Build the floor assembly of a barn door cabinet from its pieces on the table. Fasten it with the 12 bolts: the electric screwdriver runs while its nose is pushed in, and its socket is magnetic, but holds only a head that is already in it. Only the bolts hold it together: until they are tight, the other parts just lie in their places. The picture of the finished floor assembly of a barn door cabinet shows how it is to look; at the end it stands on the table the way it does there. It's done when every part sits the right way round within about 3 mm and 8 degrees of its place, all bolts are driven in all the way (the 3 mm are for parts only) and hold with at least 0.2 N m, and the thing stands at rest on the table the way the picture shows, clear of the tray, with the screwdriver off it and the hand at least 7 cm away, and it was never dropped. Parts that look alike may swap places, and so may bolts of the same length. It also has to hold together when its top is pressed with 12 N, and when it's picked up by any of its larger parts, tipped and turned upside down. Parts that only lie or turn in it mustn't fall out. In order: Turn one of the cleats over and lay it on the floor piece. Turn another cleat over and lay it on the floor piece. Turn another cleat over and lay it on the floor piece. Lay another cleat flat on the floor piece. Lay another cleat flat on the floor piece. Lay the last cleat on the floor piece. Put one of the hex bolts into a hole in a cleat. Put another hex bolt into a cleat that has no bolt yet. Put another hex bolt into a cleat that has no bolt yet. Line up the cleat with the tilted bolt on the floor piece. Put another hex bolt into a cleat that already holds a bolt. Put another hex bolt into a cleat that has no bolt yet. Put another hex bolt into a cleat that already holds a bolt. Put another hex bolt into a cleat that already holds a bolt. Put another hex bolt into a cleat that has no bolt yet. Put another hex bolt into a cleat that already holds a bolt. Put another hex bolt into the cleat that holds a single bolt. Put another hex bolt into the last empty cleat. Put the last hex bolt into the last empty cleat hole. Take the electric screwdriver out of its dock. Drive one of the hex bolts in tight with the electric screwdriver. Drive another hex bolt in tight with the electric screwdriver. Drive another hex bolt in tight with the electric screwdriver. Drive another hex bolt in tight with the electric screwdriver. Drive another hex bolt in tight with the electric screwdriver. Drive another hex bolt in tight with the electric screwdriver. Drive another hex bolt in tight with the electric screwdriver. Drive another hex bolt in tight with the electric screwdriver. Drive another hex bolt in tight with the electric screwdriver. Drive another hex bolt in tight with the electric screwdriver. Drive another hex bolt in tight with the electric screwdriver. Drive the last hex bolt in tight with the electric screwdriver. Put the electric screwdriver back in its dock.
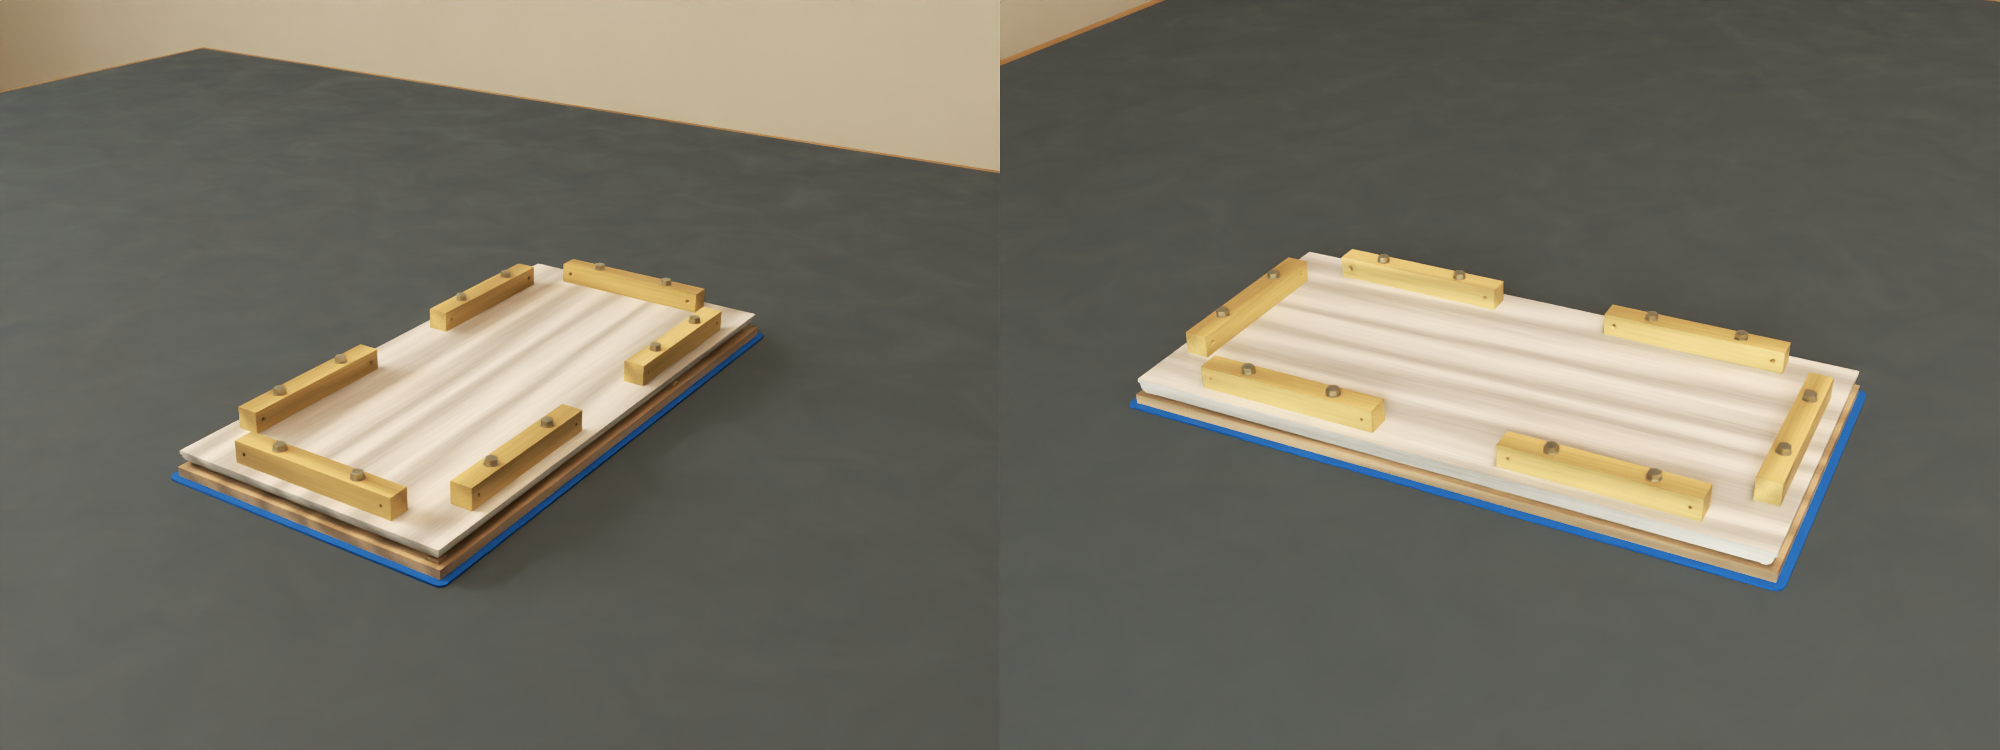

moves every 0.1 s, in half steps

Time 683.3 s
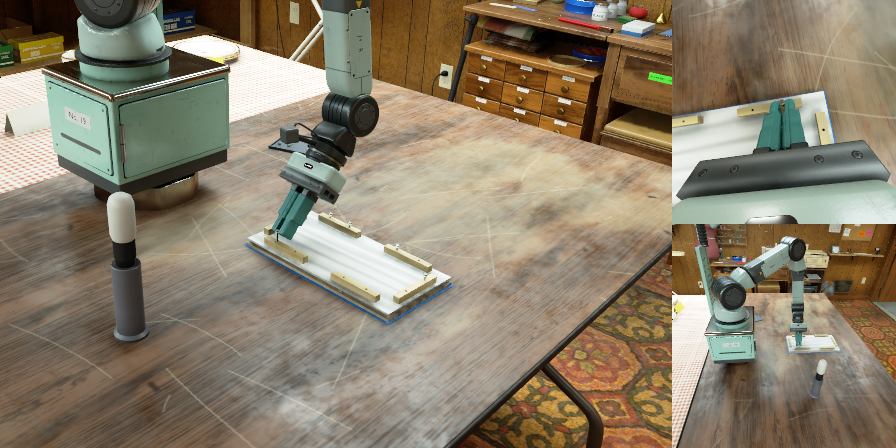C528 R486653536454575453428500570006e497529570

hold
hold
hold
hold
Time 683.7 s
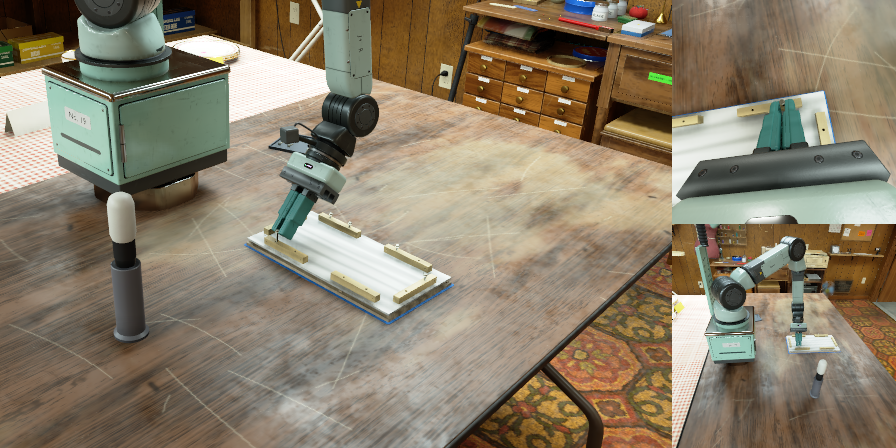C528 R486653536454575453428500570006e497529570

hold
hold
hold
hold
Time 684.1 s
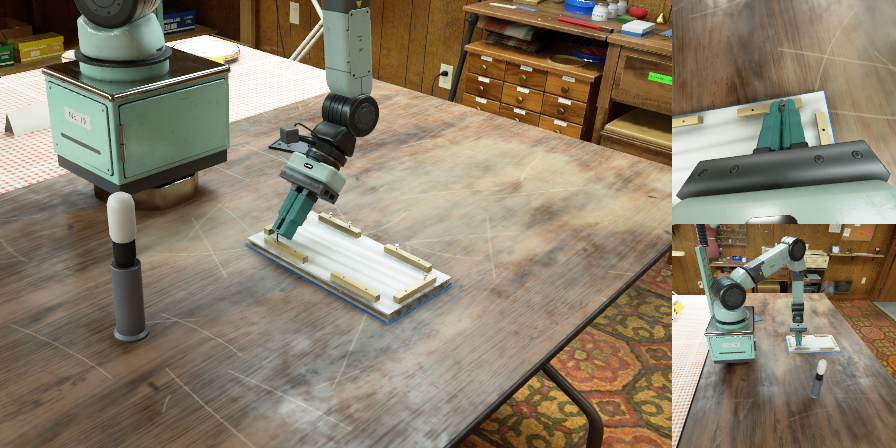C528 R486653536454575453428500570006e497529570

hold
R498500500
R496498501
hold
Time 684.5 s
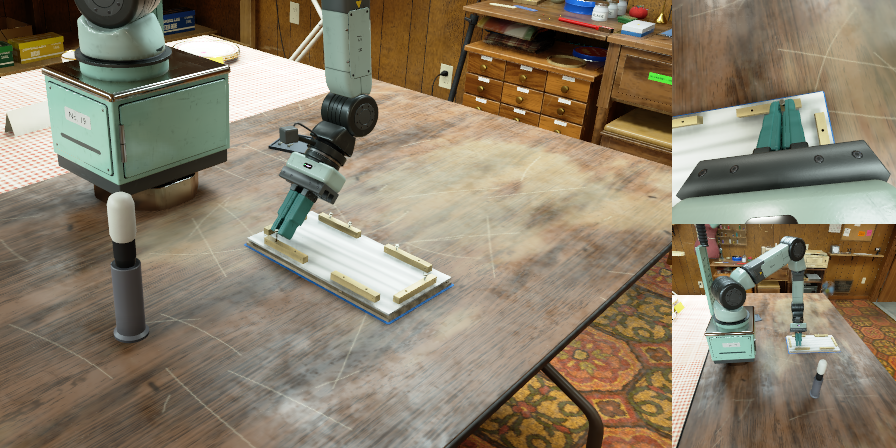C528 R486653536454575453428500570006e497529570

R500500500
hold
R500502502
R500504502
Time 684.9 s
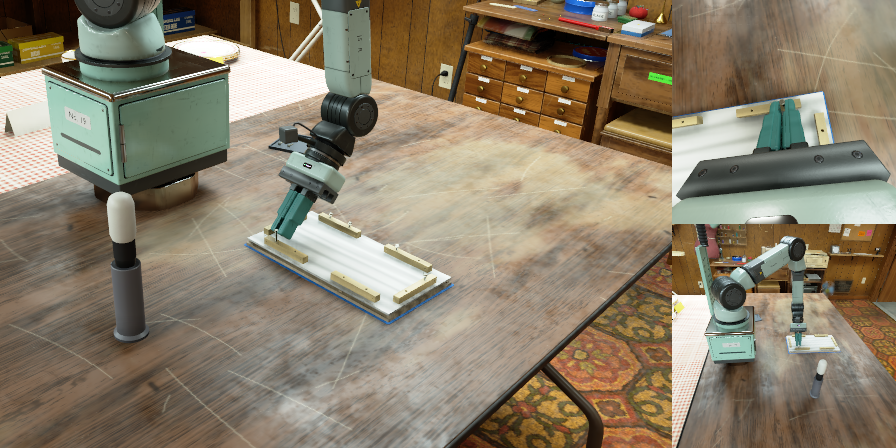C528 R486653536454575453428500570006e497529570

hold
R500504500
hold
R500502500
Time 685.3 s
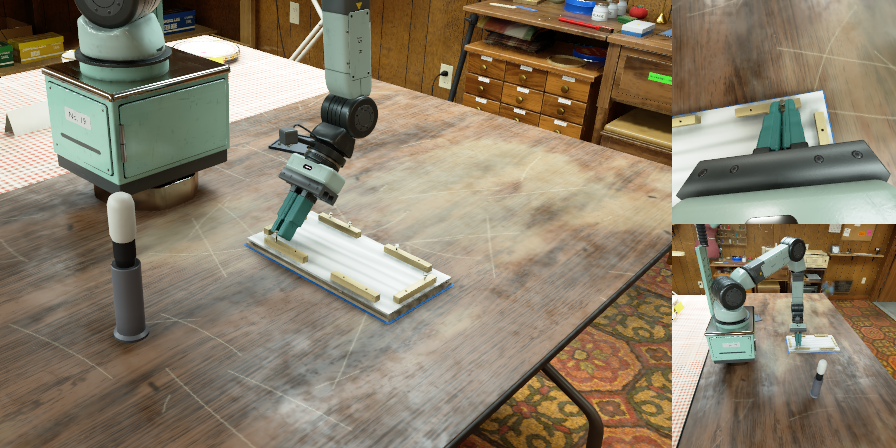C528 R486654537454575453428500570006e497530570

R500504500
R500508500
R500510500500500500514
R500508500500500500508
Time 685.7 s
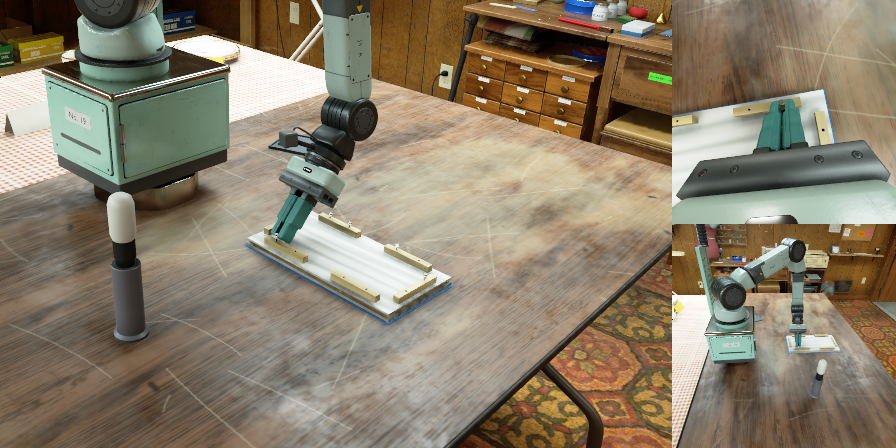C528 R486655537454575453428500570006e498531570

hold
hold
hold
hold
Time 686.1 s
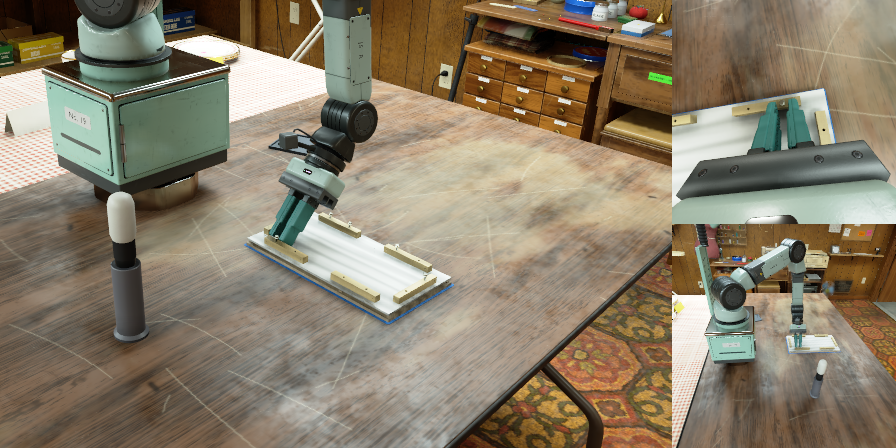C528 R486656537454575453428500570014e498531570

hold
hold
hold
hold
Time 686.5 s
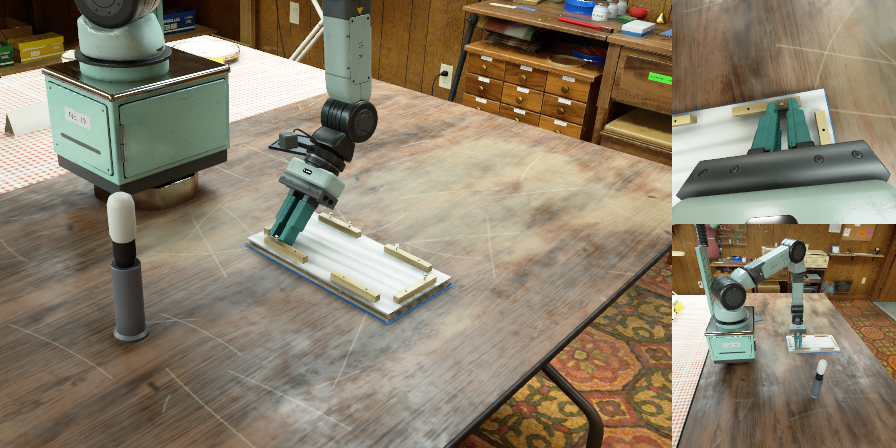C528 R486656537454575453428500570014e498531570

hold
hold
hold
hold
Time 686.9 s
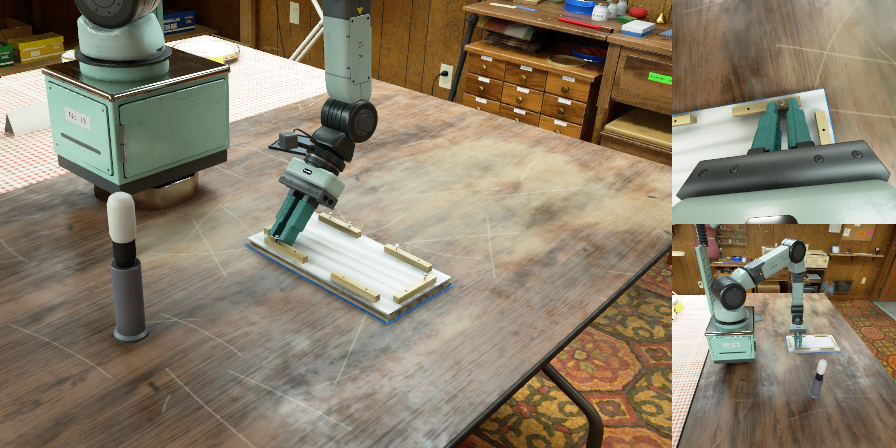C528 R486656537454575453428500570014e498531570

hold
hold
hold
hold
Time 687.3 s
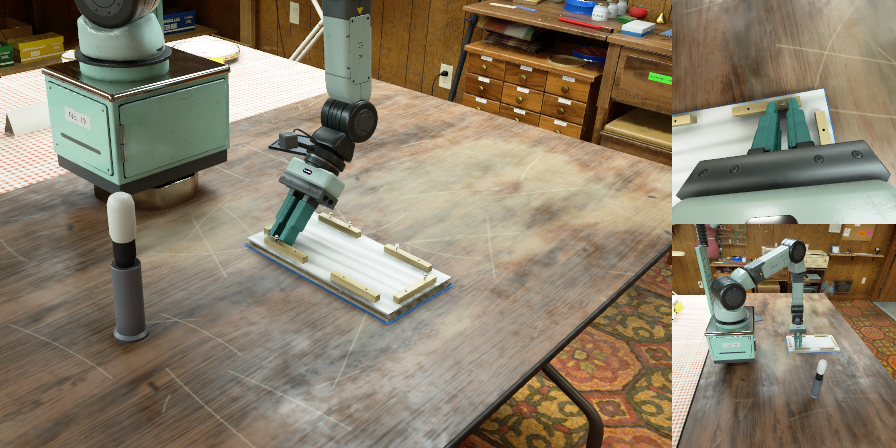C528 R486656537454575453428500570014e498531570

hold
hold
hold
hold
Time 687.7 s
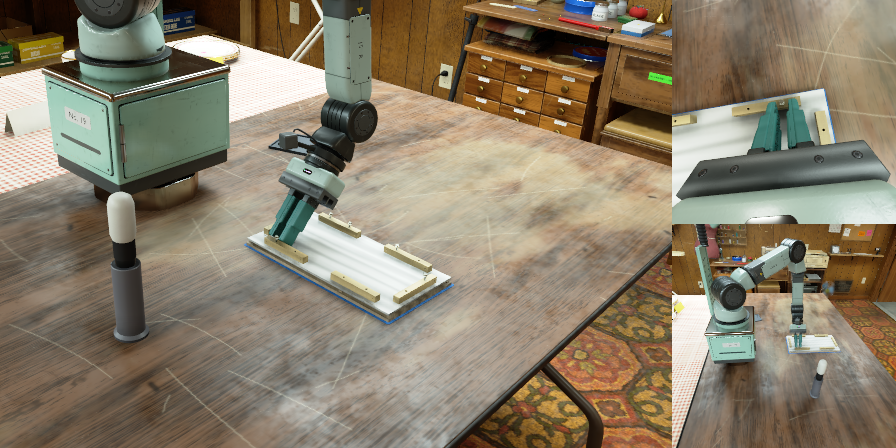C528 R486656537454575453428500570014e498531570

hold
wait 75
R500492500
R500474500
R503452504
